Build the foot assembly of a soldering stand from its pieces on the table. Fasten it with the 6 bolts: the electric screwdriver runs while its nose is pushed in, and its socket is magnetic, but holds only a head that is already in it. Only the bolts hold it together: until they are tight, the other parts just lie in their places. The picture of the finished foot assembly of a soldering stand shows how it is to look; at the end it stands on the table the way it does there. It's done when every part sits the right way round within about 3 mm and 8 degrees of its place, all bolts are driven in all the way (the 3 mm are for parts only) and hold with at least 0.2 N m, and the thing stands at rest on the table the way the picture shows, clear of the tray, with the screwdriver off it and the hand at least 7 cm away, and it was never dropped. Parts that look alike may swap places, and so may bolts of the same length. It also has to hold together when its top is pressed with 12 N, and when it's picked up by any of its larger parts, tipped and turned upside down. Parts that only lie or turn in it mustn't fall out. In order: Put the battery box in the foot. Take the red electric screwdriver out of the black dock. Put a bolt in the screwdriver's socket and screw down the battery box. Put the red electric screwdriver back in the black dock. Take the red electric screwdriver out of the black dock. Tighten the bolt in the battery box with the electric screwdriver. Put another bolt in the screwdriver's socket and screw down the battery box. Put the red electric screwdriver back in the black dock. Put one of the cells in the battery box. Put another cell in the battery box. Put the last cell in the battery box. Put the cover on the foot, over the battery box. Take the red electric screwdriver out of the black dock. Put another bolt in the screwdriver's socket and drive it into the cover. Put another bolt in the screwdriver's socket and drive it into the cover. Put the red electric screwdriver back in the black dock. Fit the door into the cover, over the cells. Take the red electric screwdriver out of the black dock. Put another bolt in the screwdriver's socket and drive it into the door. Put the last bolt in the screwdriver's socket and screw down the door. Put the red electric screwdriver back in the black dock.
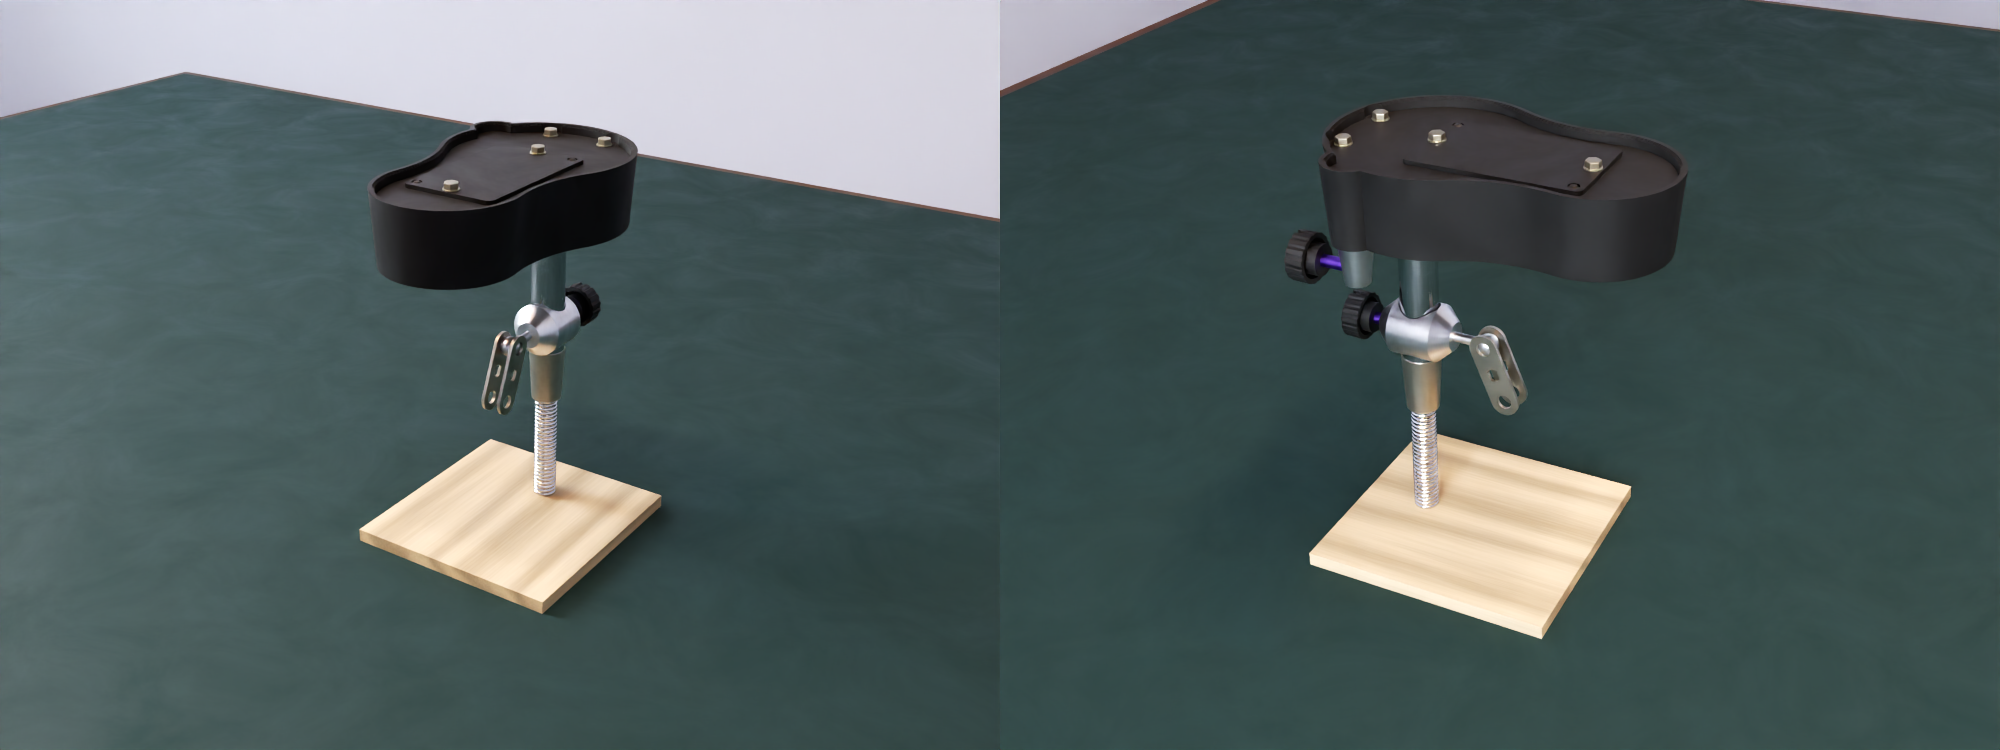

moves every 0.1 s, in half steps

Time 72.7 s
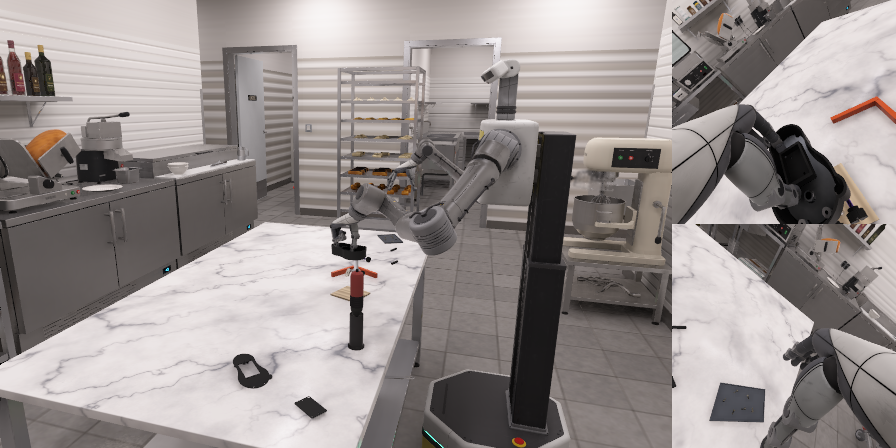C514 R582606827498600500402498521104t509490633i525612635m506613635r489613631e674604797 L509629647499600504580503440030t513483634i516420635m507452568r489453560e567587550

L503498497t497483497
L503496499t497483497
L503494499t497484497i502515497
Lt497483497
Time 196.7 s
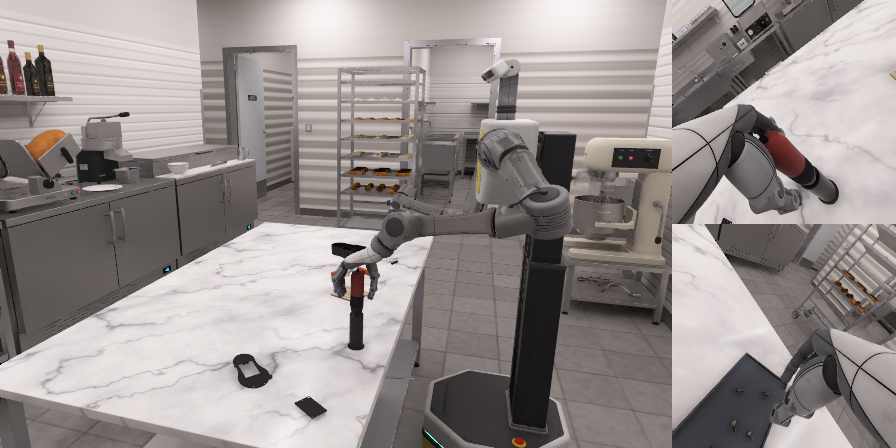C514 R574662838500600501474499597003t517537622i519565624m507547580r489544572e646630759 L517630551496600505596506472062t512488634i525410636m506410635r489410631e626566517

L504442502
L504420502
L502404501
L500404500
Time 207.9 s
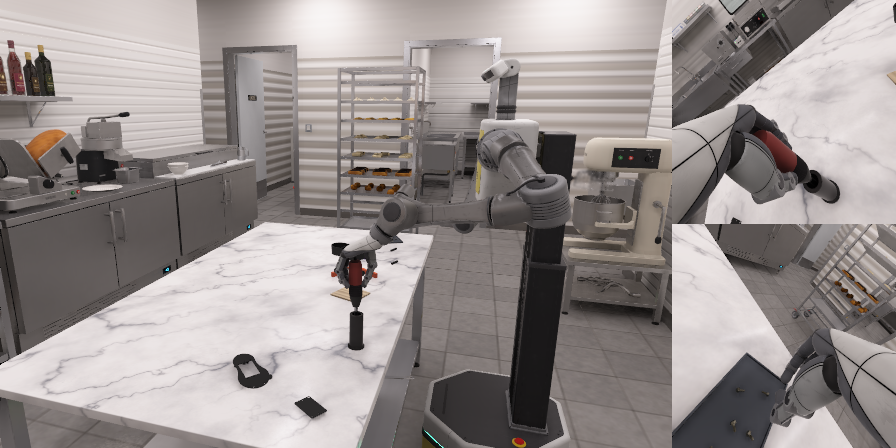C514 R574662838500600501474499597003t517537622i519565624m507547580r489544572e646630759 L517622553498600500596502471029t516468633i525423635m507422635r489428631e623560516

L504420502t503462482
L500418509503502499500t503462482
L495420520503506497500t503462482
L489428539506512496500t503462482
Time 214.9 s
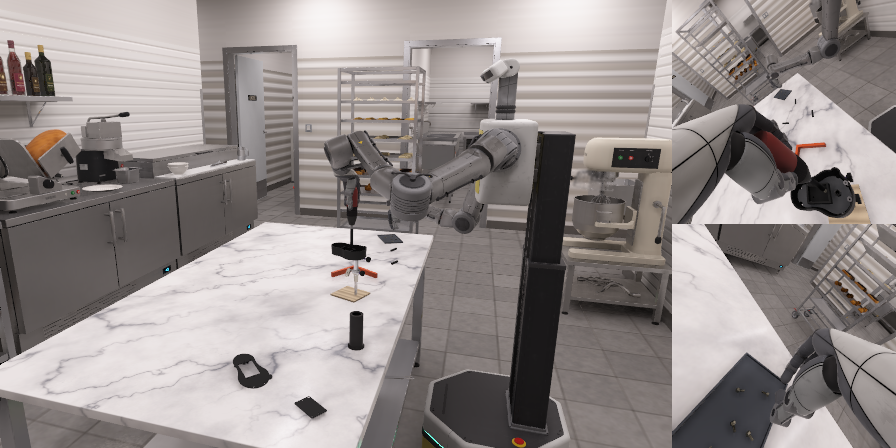C514 R574662838500600501474499597003t517537622i519565624m507547580r489544572e646630759 L515590646503600505472506404029t516468633i525423635m507423635r489428631e552564552

L503502499t502462482
L503500499t502462482
Lt502462482
Lt502462482
Lt502462482
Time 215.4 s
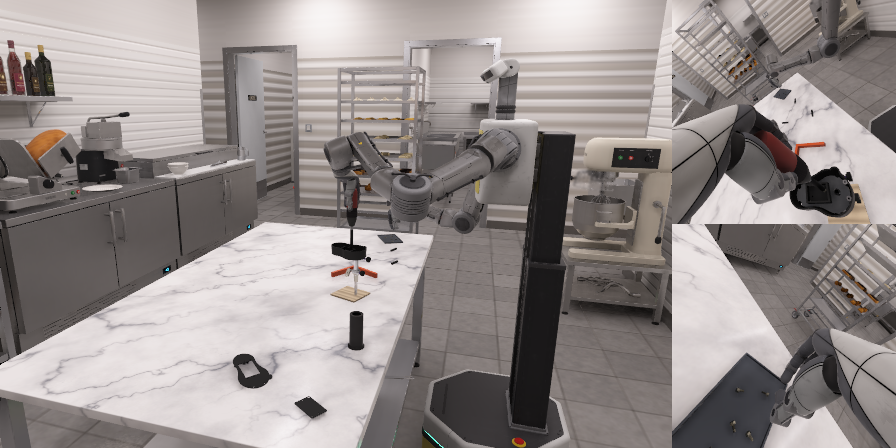C514 R574662839500600501474499597003t517537622i519565624m507547580r489544572e646630759 L515591646503600505472506404029t516468633i525423635m507423635r489428631e552565552

Lt502462482
Lt501462482
Lt501462482
Lt501462482
Lt501462482
L503498499t501462482
L503500499t501462482
L503502499t501462482
Lt501462482
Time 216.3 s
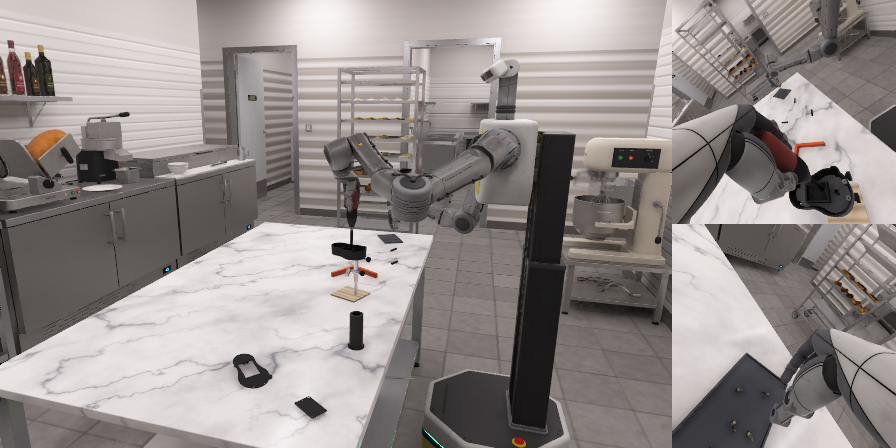C514 R574662839500600501474499597003t517537622i519565624m507547580r489544572e646630759 L515591646503600505472506404029t516468633i525423635m507423635r489428631e553565552

L503498499t501462482
Lt501462482
Lt501462482
Lt501462482i497528490
Lt501462482
Lt501462482
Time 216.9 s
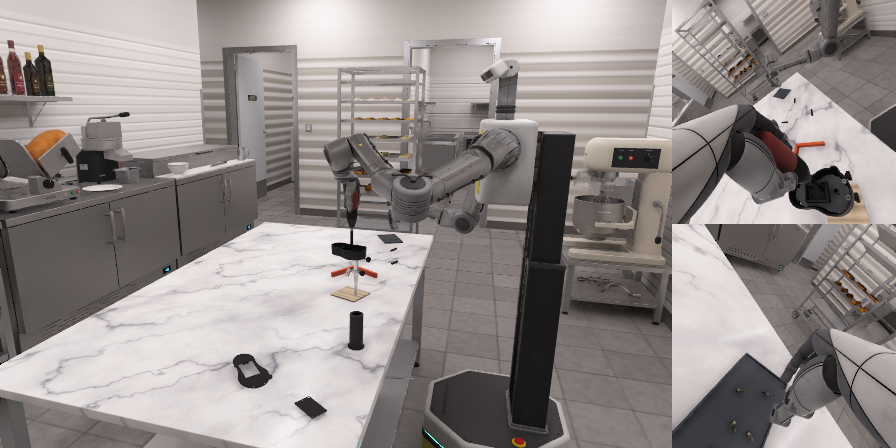C514 R574662839500600501474499597003t517537622i519565624m507547580r489544572e646630759 L515592646503600505472506404029t516468633i526424635m507423635r489428631e553565552

Lt501462482
Lt501462482
Lt501462482
Lt501462482
Lt501462482
L502496501t501462482
Lt501462483
L502496501t501462483
Lt501462482
Lt501462482
Lt501462482
Lt501462483
Lt501462483
Lt502462482
Lt502462482
Lt502462483
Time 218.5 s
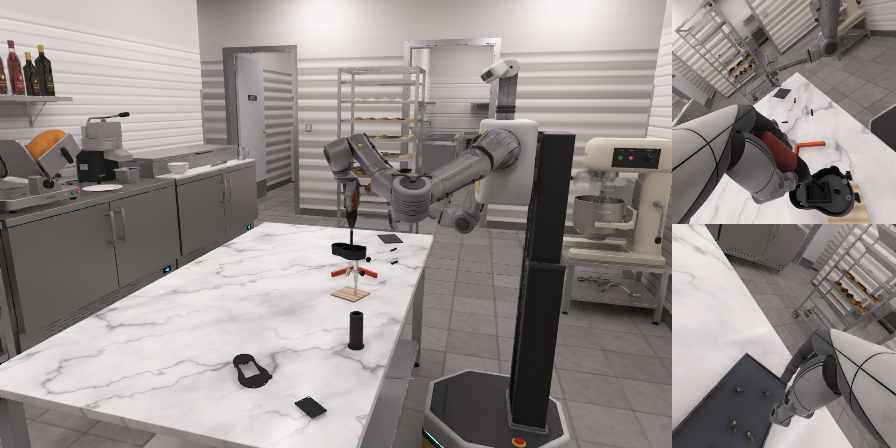C514 R574662839500600501474499597003t517537622i519565624m507547580r489544572e646630759 L515592646503600505472506404029t516468633i526424635m507423635r489428631e552565552

Lt502462483
Lt502462483
L503498499t502462482
L503502499t502462482
L503502499t502462483
L503502499t502462483
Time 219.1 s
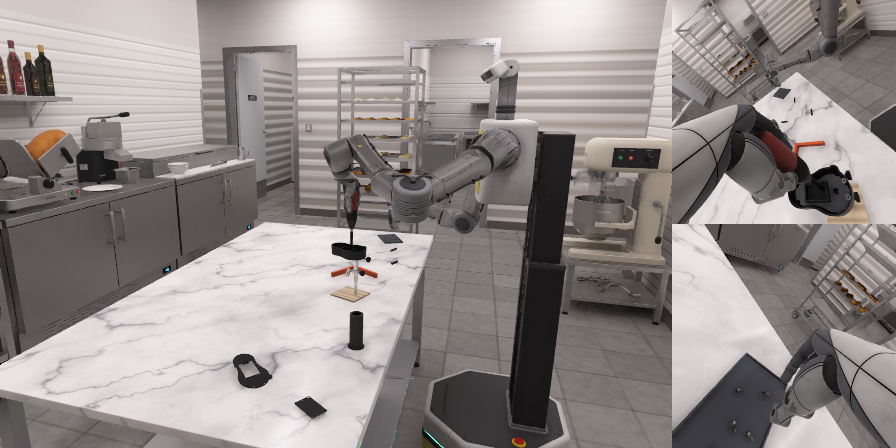C514 R574662839500600501474499597003t517537622i519565624m507547580r489544572e646630759 L515593646503600505472506404029t516468633i526424635m507423635r489428631e553566552

L503502499t502462483
Lt502462483
L502502501t502462482
Lt502462482
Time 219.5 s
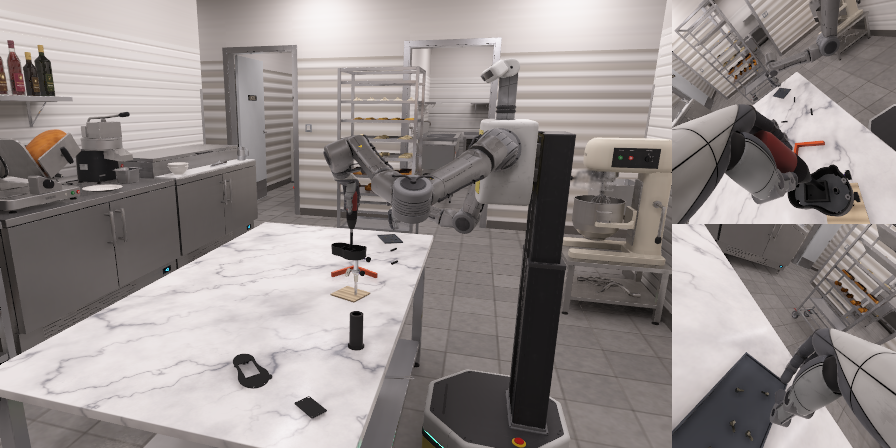C514 R574662839500600501474499597003t517537622i519565624m507547580r489544572e646630759 L515593646503600505472506404029t516468633i526424635m507423635r489428631e553566552

Lt502462483
Lt502462483
Lt502462483
L503502499t502462483
Lt502462483
Lt502462483
Lt502462483
L503502499t502462483
Lt502462483
Lt502462483
L502502501t502462483
Lt502462483
Lt502462483
Lt502462483
L505502498t502462483
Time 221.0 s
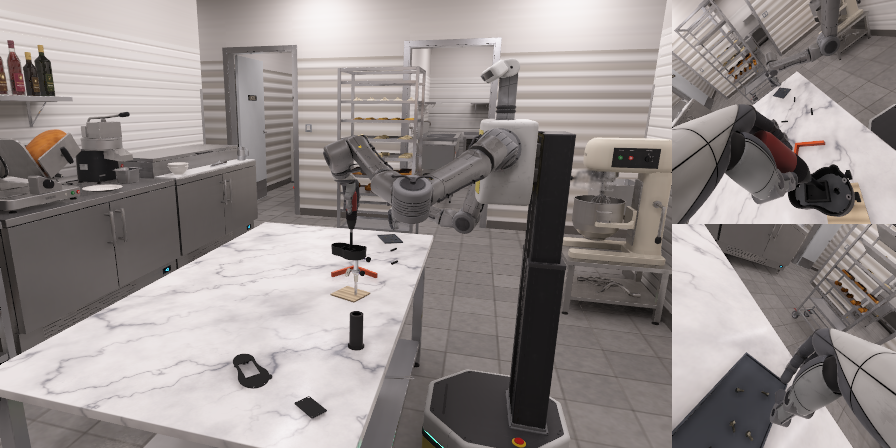C514 R574662839500600501474499597003t517537622i519565624m507547580r489544572e646630759 L514593647503600505472506404029t516468633i526424635m507423635r489428631e553566553

Lt502462483
L503504499t502462483
Lt502462483
Lt502462483
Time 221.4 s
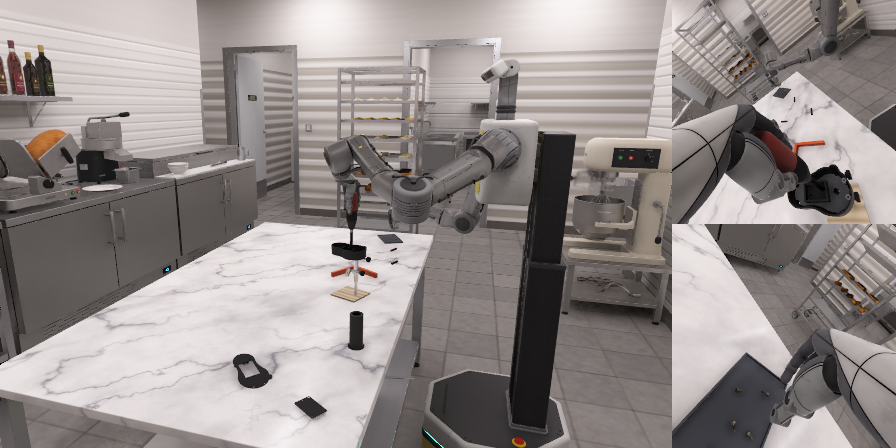C514 R574662839500600501474499597003t517537622i519565624m507547580r489544572e646630759 L515594646503600505472506404028t516468633i526424635m507423635r489428631e553566553

Lt502462483
L503502499t502462483i496528490
Lt502462483
Lt502462483
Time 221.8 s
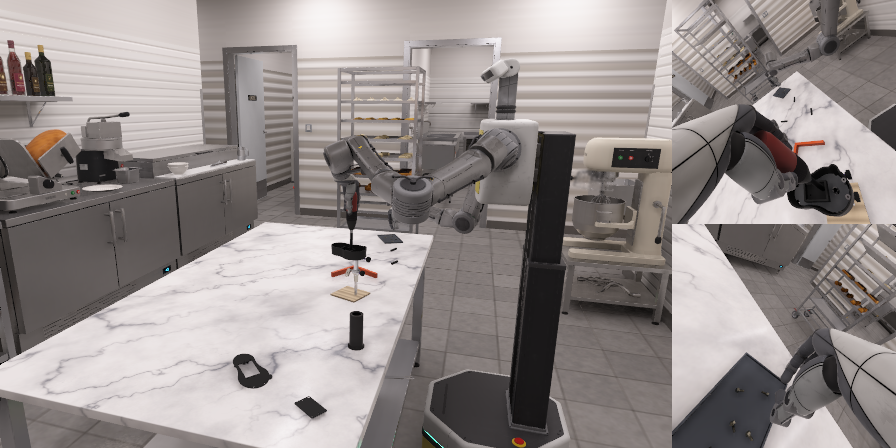C514 R574662839500600501474499597003t517537622i519565624m507547580r489544572e646630759 L515594646503600505472506404029t516468633i526424635m507423635r489428631e553566553

Lt502462483
Lt502462483
Lt502462483
L503502499t502462483
Lt502462483
L503504499t502462483
Lt502462483
Lt502462483
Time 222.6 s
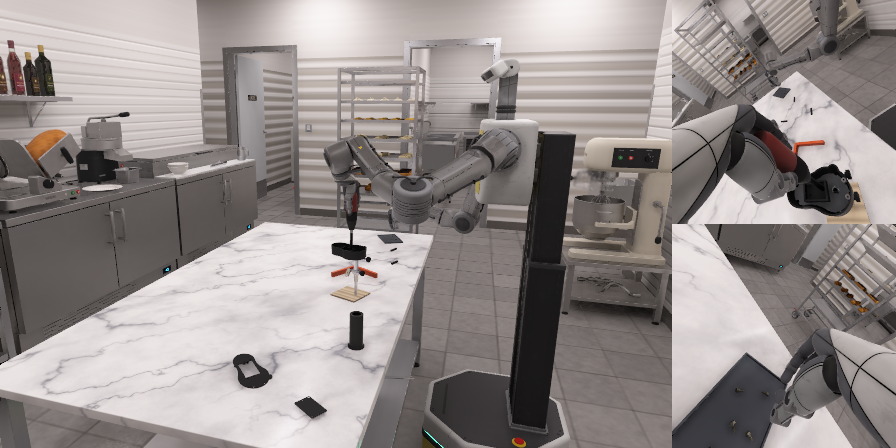C514 R574662839500600501474499597003t517537622i519565624m507547580r489544572e646630759 L515594646503600505472506404029t516468633i525424635m507423635r489428631e553567552

Lt502462483
Lt502462483
Lt502462483
Lt502462483
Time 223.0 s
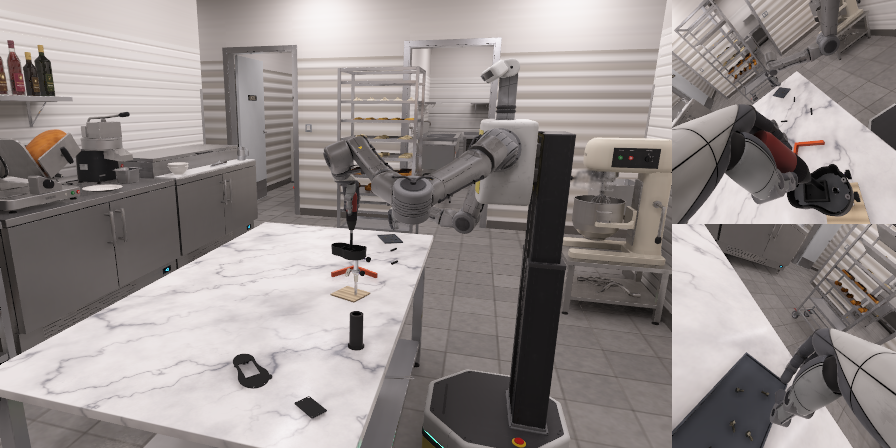C514 R574662839500600501474499597003t517537622i519565624m507547580r489544572e646630759 L515594646503600505472506404029t516468633i525424635m507423635r489428631e553567552

Lt502462483
Lt502462483
Lt502462483
Lt502462483
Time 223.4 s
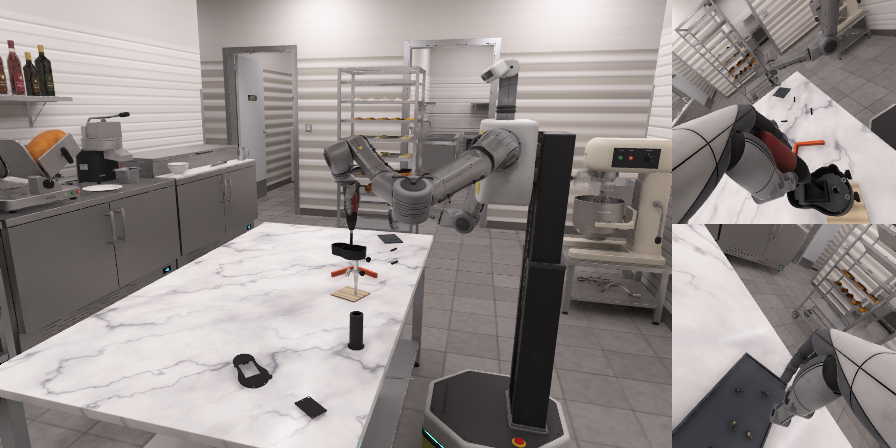C514 R574662839500600501474499597003t517537622i519565624m507547580r489544572e646630759 L515594646503600505472506404029t516468633i525424635m506423635r489428631e553567552

Lt502462483
Lt502462483
L503500499t502462483
L503494499t502462483
L503488499t502462483
L503484499t502462483
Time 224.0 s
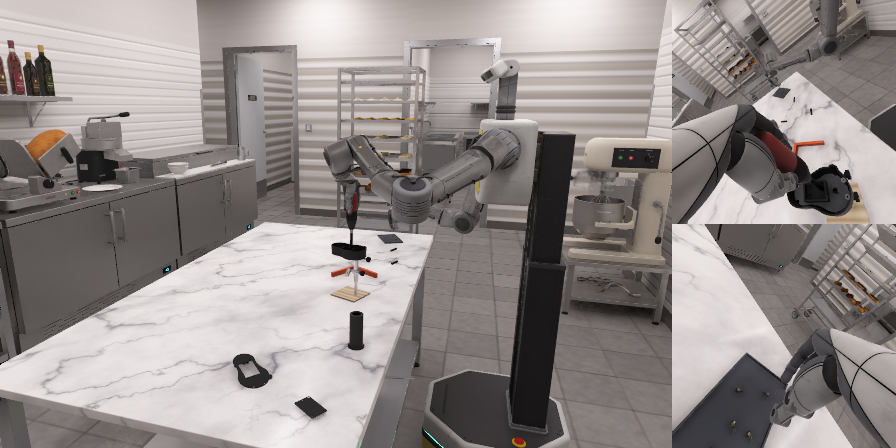C514 R574662839500600501474499597003t517537622i519565624m507547580r489544572e646630759 L515593646503600505472506404029t516468633i525424635m507423635r489428631e553566552

L500480500t502462483
L503480499t502462483
L503486499t502462483
Lt502462483
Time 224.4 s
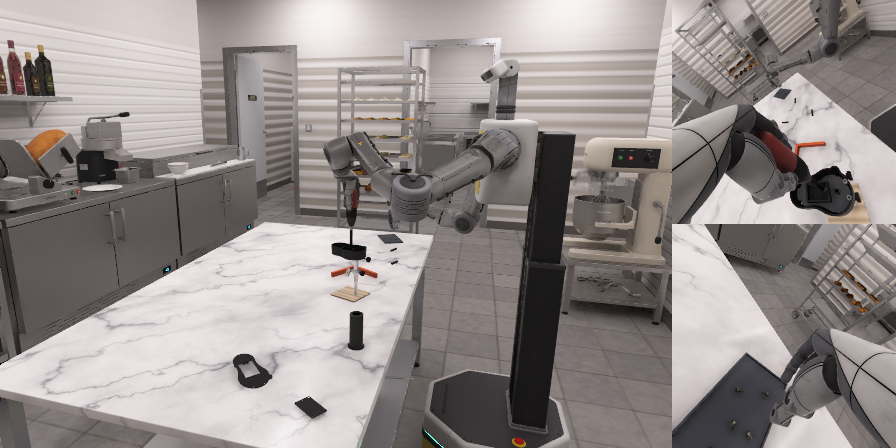C514 R574662839500600501474499597003t517537622i519565624m507547580r489544572e646630759 L514590646503600505472506404029t516468633i525424635m507423635r489428631e552565552

Lt502462483
Lt502462483
Lt502462483
Lt502462483
Lt502462483
Lt502462483
Lt502462483
Lt502462483
Lt502462483
Lt502462483m501513496
